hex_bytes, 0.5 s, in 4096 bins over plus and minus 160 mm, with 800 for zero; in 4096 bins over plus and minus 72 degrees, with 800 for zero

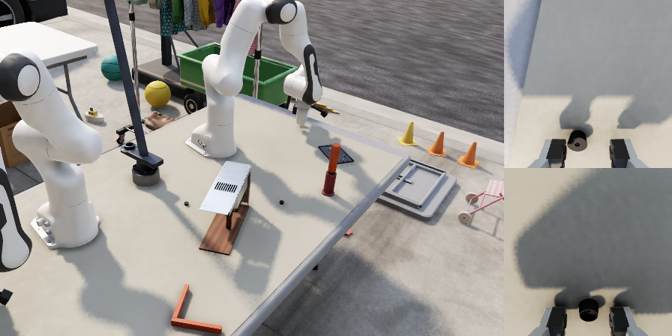R -647 994 828, 0 100 0, 1 0 -100, 34. L 298 987 2001, 0 100 0, -24 0 -97, 34. Camera 1012, 3 53 85, 100 -6 0

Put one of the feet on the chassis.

8047FE818800800800FFF800800800800800800929
